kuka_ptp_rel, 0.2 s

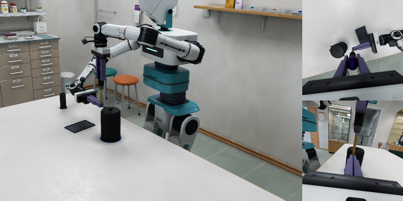R joints 54 41 -85 69 -14 69 -118, 441 -60 156, -17 98 -8, 98 17 0, 2. L joints 110 3 -96 78 -69 89 -105, 440 -50 316, 1 0 -100, 0 -100 0, 35. Torso joints 402. Base. Camera 1179 1447 805, -55 -76 -35, -82 57 4

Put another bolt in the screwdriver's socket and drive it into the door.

R: PTP_REL {A1 -0.01, A2 -0.02, A3 0.00, A4 -0.05, A5 0.01, A6 0.04, A7 -0.01}
R: GRIP(0.0)
L: PTP_REL {A1 0.20, A2 -0.14, A3 0.19, A4 -0.48, A5 0.18, A6 0.36, A7 -0.26}
L: GRIP(0.3)
